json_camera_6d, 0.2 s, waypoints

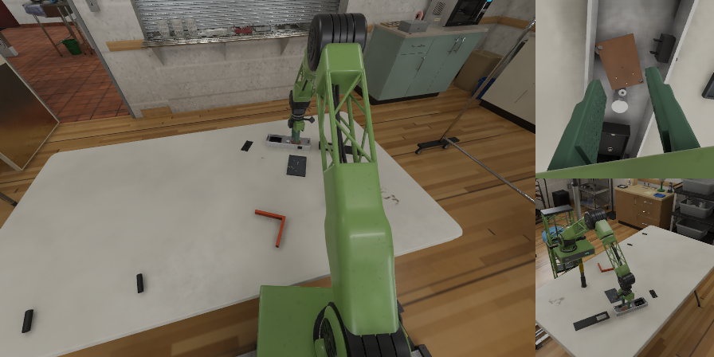R 156 -222 1158, 1 67 74, 26 71 -65, 40. Base. Head 2 48. Camera 747, 0 -67 -74
{"arm": {"position": [0.156, -0.222, 1.158], "rotation": [0.967, -0.195, 0.165, 0.256, 0.713, -0.652], "gripper": 0.040}, "base": [0.000, 0.000, 0.000], "head": [0.034, 0.836]}

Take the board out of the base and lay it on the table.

{"arm": {"position": [0.156, -0.222, 1.160], "rotation": [0.967, -0.196, 0.164, 0.255, 0.714, -0.651], "gripper": 0.040}, "base": [0.000, 0.000, 0.000], "head": [0.034, 0.836]}
